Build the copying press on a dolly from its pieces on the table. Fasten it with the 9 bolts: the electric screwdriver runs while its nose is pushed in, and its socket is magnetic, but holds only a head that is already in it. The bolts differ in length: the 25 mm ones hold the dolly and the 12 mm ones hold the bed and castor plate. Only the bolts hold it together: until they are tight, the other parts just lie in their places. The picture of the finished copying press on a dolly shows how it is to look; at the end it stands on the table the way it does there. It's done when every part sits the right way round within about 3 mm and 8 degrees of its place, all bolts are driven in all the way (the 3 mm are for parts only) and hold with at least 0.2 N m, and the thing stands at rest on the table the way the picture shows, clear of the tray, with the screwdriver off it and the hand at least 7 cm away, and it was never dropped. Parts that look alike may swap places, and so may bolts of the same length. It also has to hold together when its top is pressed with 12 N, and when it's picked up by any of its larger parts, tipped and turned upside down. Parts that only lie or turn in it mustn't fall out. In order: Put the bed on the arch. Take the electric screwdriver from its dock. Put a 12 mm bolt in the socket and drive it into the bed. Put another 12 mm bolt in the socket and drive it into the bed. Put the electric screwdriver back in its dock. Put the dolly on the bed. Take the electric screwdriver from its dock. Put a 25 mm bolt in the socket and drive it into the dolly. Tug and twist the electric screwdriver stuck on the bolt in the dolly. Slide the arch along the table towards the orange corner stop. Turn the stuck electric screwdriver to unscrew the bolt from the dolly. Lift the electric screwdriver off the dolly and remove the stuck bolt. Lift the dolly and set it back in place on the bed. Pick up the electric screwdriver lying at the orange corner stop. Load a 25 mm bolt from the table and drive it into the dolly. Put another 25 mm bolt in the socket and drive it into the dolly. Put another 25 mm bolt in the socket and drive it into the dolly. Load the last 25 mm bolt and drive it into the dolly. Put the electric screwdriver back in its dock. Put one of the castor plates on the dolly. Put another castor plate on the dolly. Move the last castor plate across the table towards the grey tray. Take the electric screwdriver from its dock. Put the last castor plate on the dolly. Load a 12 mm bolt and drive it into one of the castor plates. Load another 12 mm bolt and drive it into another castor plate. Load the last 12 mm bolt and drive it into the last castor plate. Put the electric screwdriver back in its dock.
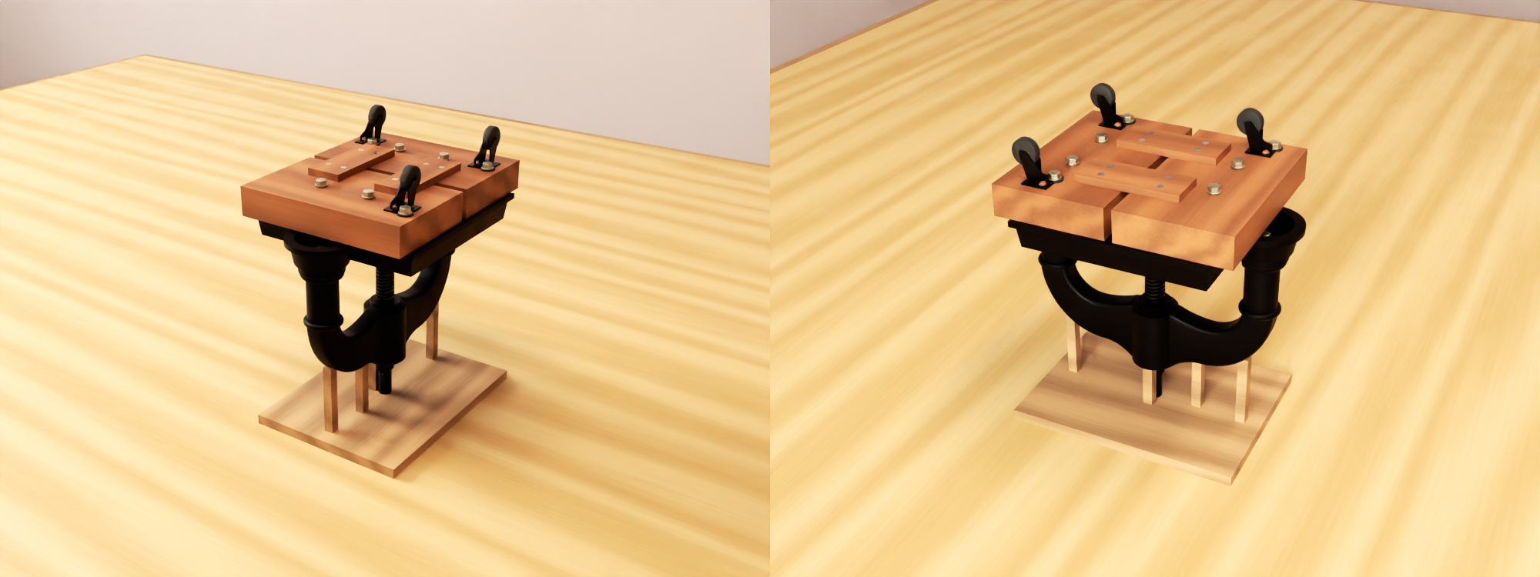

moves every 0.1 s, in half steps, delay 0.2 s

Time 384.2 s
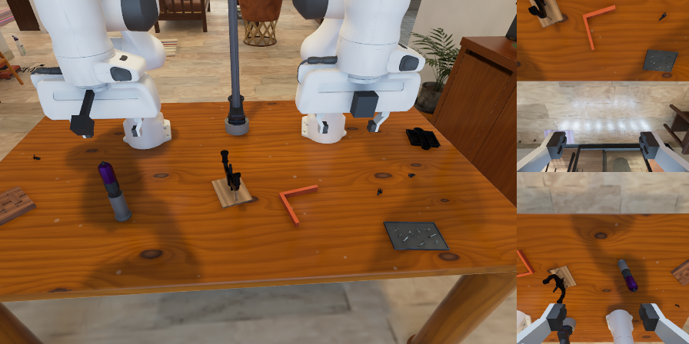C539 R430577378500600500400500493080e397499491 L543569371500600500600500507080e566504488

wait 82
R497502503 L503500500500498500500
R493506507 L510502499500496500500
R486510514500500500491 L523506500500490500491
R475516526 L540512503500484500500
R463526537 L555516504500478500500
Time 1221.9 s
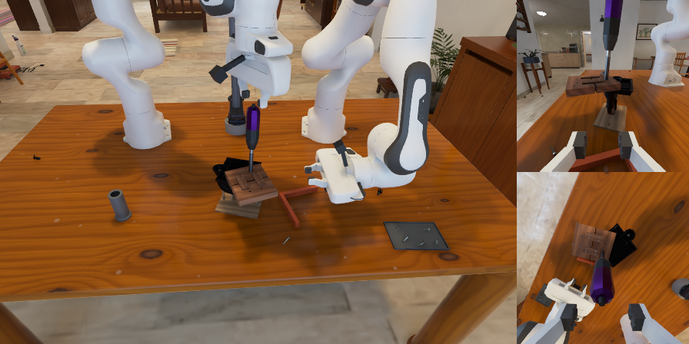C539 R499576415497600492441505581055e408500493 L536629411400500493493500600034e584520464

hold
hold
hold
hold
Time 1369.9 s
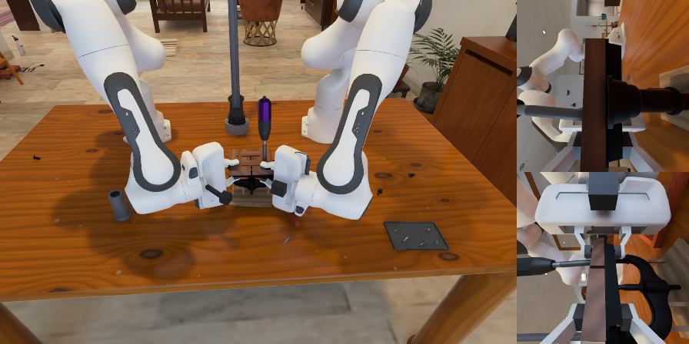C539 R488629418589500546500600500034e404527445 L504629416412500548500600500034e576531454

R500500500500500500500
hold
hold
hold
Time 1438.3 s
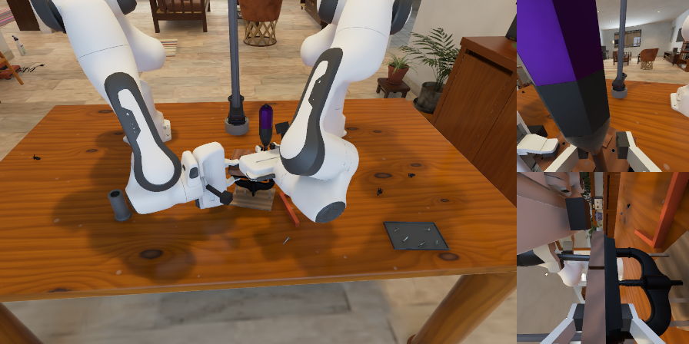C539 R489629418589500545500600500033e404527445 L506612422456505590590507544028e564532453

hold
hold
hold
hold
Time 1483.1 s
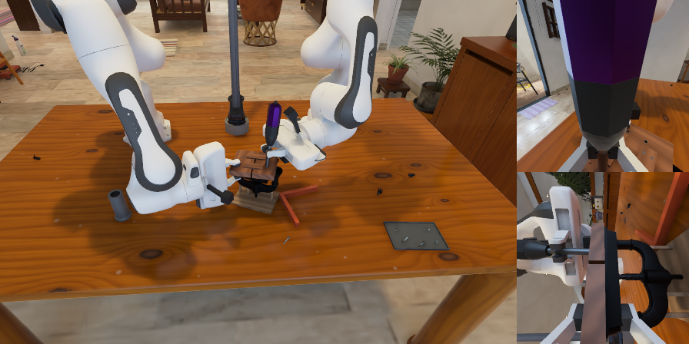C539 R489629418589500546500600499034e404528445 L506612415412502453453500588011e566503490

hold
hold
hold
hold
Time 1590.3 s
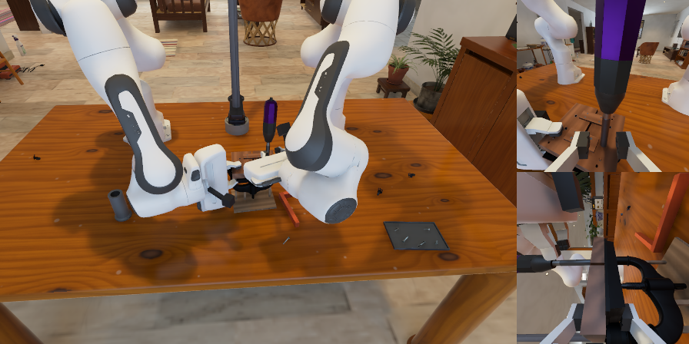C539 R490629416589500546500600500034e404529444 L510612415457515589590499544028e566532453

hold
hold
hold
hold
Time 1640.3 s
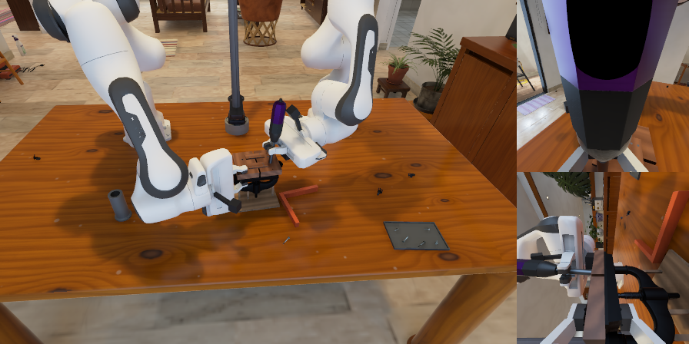C539 R494629411589500546500600500034e405532442 L507612418412503454453495588010e567502492

hold
hold
hold
hold
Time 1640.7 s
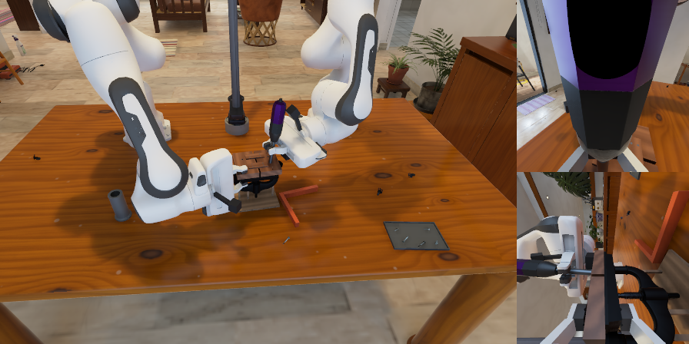C539 R494629411589500546500600500034e405532442 L507612419412504453453495588011e567502492

hold
hold
hold
hold
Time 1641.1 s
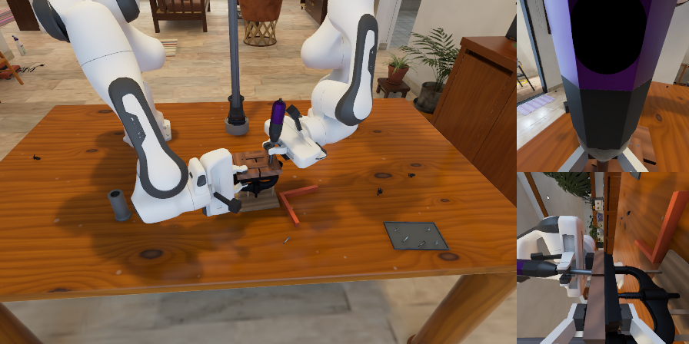C539 R494629411589500546500600500033e405532442 L507612418412503454453495588011e567502492

hold
hold
hold
hold
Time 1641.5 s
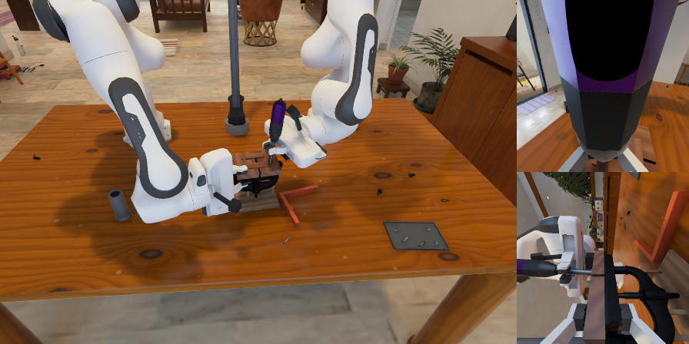C539 R494629411589500546500600500034e405532442 L507612419412504453453495588011e567502492

hold
hold
hold
hold
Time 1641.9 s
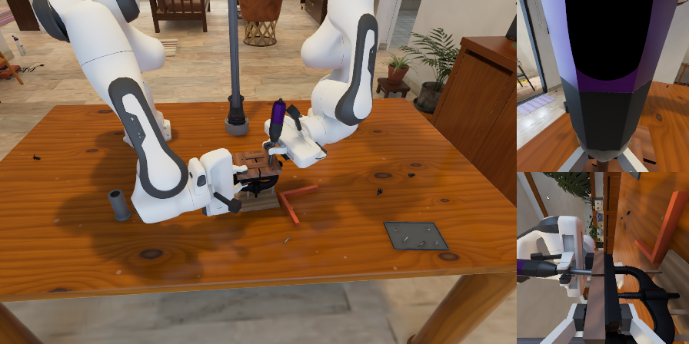C539 R494629411589500546500600501034e405532442 L507612418412503454453495588011e567502492

hold
hold
hold
hold
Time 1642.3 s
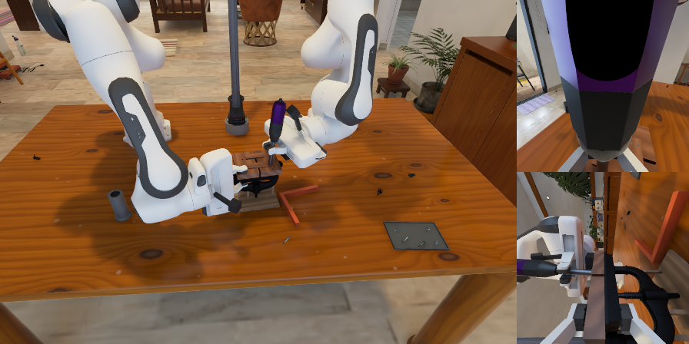C539 R494629411589500546500600501034e405532442 L507612419412504453453495588011e567502492

hold
hold
hold
hold
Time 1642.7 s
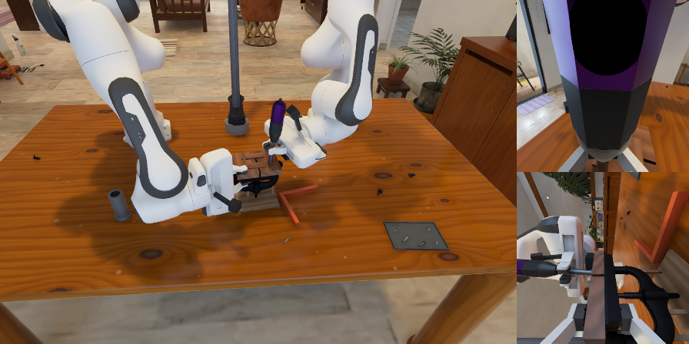C539 R494629411589500546500600500034e405532442 L507612419412504453453495588011e567502492

hold
hold
hold
hold
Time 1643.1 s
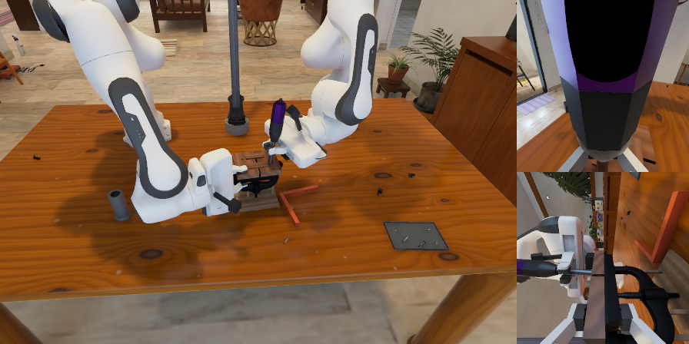C539 R494629411589500546500600501034e405532442 L507612419412504453453495588010e567502492

hold
hold
hold
hold
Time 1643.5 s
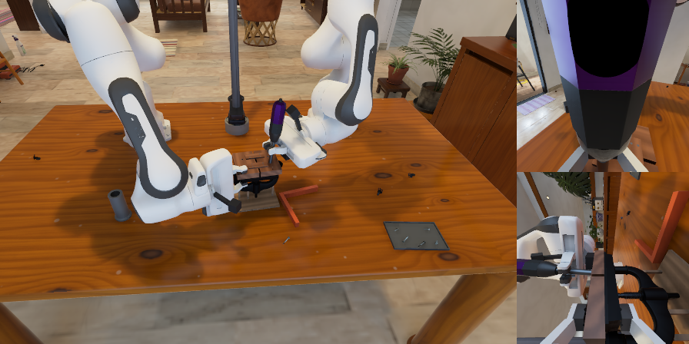C539 R494629411589500546500600500033e405532442 L507612419412504453453495588011e567502492

hold
hold
hold
hold
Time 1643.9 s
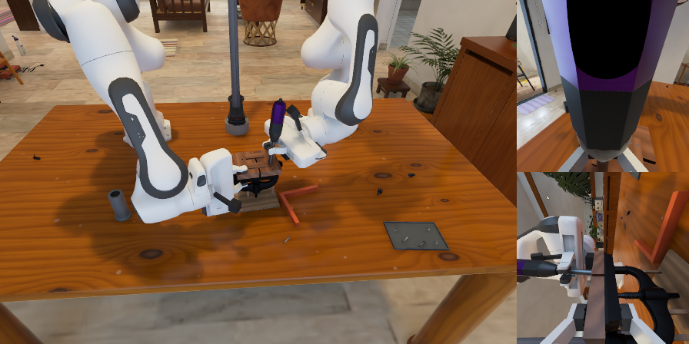C539 R494629411589500546500600501034e405532442 L507612419412504453453495588011e567502492

hold
hold
hold
hold
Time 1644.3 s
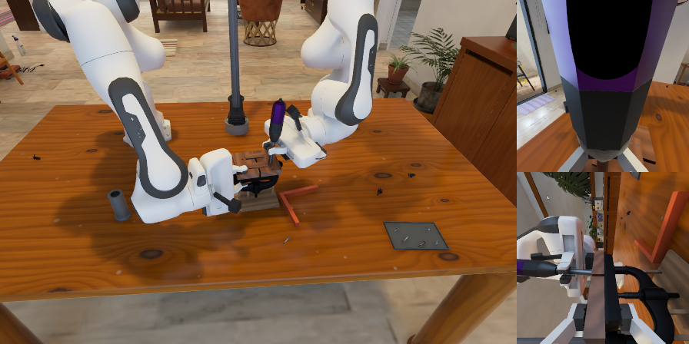C539 R494629411589500546500600500033e405532442 L507612419412504454453495588011e567502492

hold
hold
hold
hold
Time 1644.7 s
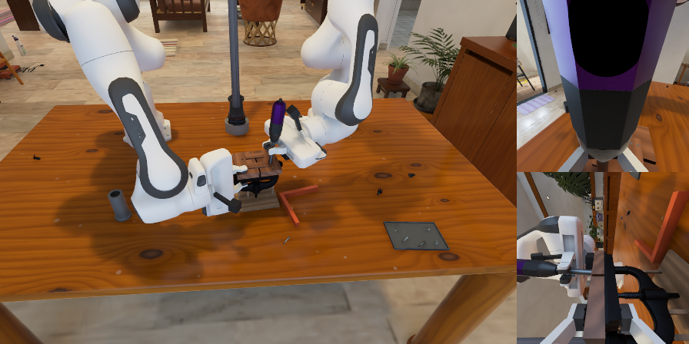C539 R494629411589500546500600501033e405532442 L507612419412504453453495588011e567502492

hold
hold
hold
hold
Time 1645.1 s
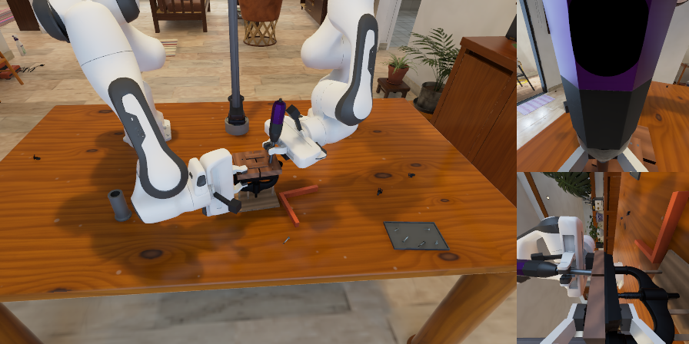C539 R494629411589500546500600501033e405532442 L507612419411504454453495588010e567502492

hold
hold
hold
hold
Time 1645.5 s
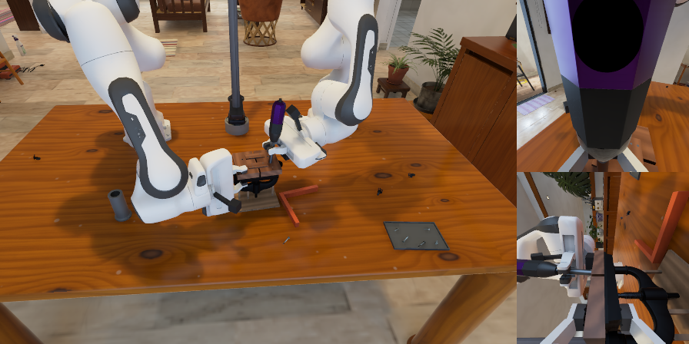C539 R494629411589500546500600501033e405532442 L507612419412504453453495588011e567502492

hold
hold
hold
hold
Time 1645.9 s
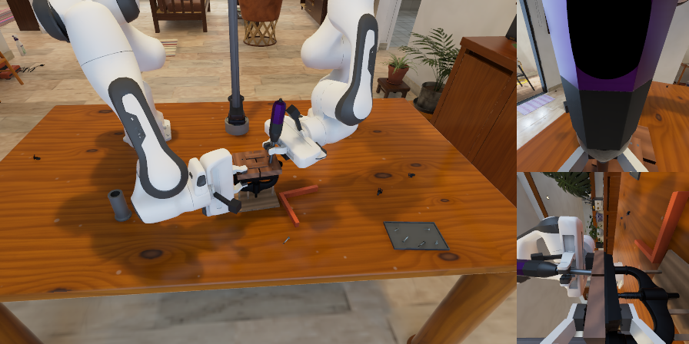C539 R494629411589500546500600501034e405532442 L507612419412504453453495588011e567502492

hold
hold
L503500503504500499519
hold
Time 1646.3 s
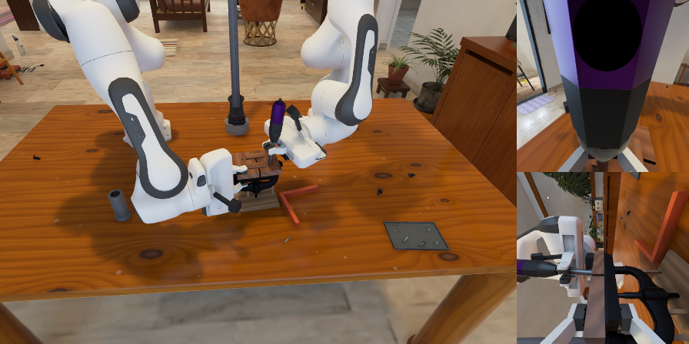C539 R494629411589500546500600501033e405532442 L507612418412504453453495588011e567502492

hold
hold
L501500501
L500500500500500500500
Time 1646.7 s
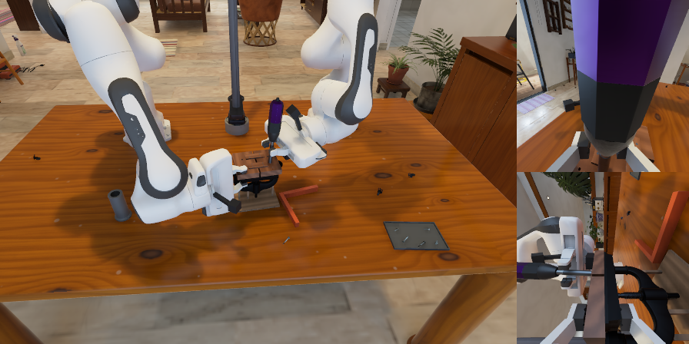C539 R494629411589500546500600501034e405532442 L507612419412504454453494588030e567502493

L500500500500506500500
L500500503499516501500
L500500503497530503500
L500498503496544504500
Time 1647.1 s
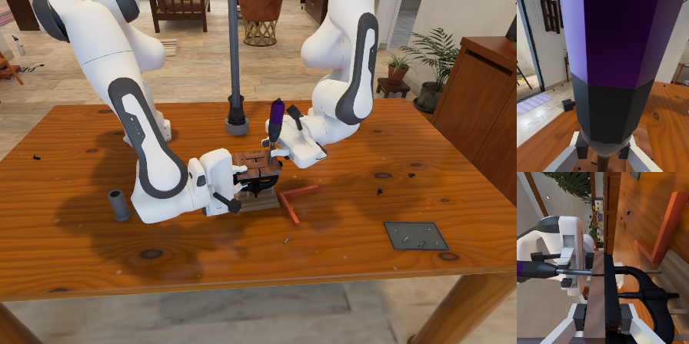C539 R494629411589500546500600501033e405532442 L508612419410505456456494590030e567502493

L503498503496552504500
L504498504496554504500
L506500506496554504500
L504500507494554506500
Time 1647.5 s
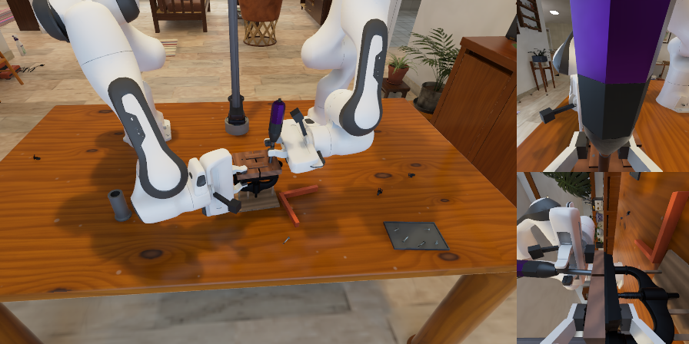C539 R494629411589500546500600500033e405532442 L508612420401501487487496599030e571505484

L503500506494554506500
L501498504494554503500
L504498504494554503500
L504500504493554504500
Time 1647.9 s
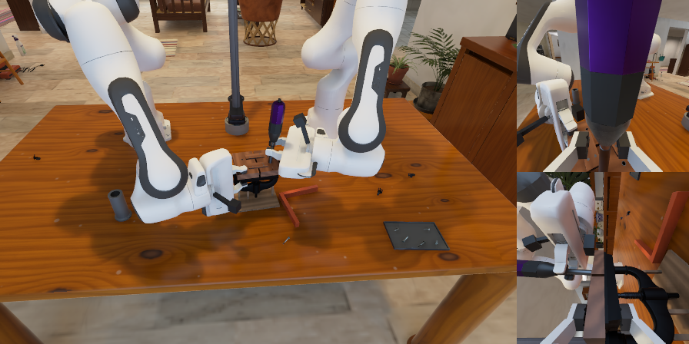C539 R494629411589500546500600500033e405532442 L508612421404498527527500596030e574512473

L504502504493554504500
L504500504494554503500
L504500504494554503500
L504500504494554503500
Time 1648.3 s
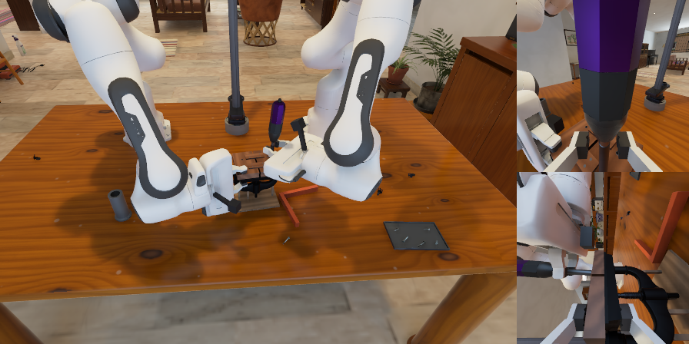C539 R494629411589500546500600501033e405532442 L510612422425499566566505575030e574523460

L503500503494548503500
L503500503496538504500
L500500503497524503500
hold
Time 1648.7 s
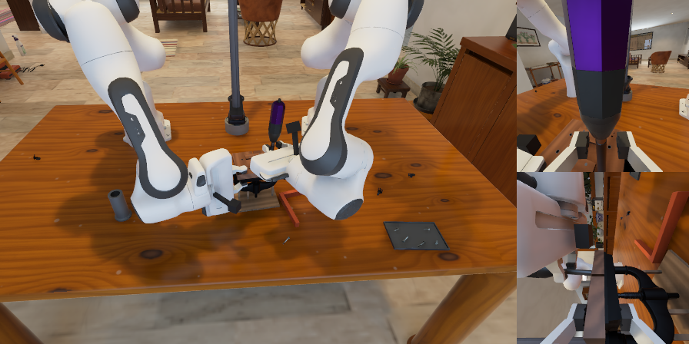C539 R494629411589500546500600501033e405532442 L511612423450501586586508550030e571529455

L499498501500502500470
hold
hold
hold
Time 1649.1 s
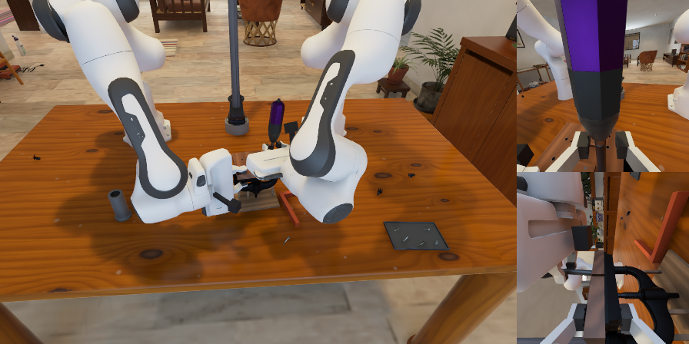C539 R494629411589500546500600501033e405532442 L511612423456501590590509544020e570532453

L501500499
hold
L501500499500496500500
L501500499500490500500
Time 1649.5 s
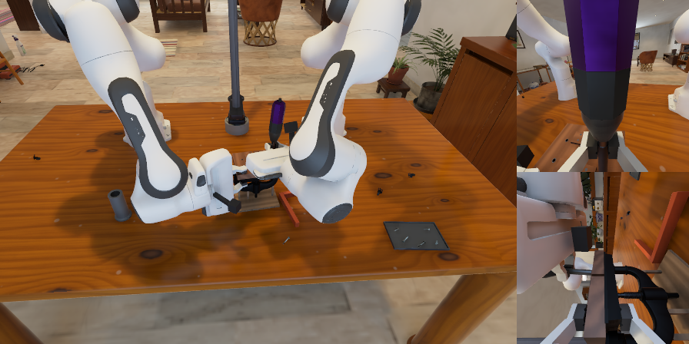C539 R494629411589500546500600500034e405532442 L511611423456501590589510544010e570532453

L501500499499480499500
L500500497499470499500
L501500499501464499500
L500500497501462499500
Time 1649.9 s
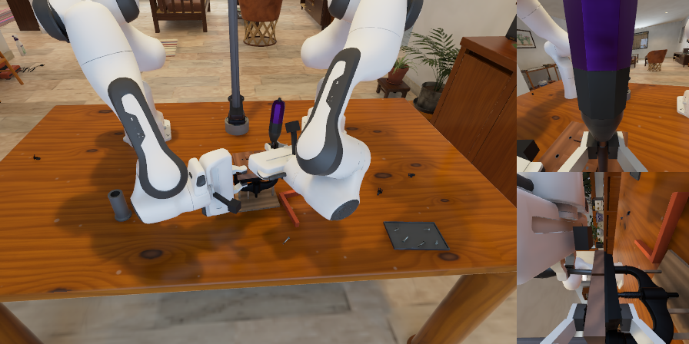C539 R494629411589500546500600500034e405532442 L511611423445501583583510555010e571528455

L500500497499460499500
L499500499499460499500
L499500499500460500500
L500500500500464500500
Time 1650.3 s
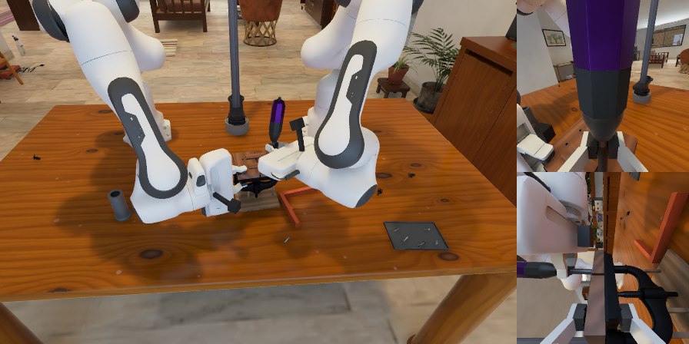C539 R494629411589499546500600501033e405532442 L510612423424501565565510575010e574521462

L500500500501462499500
L500498497501460499500
L501498499501462499500
L501500499500466497500
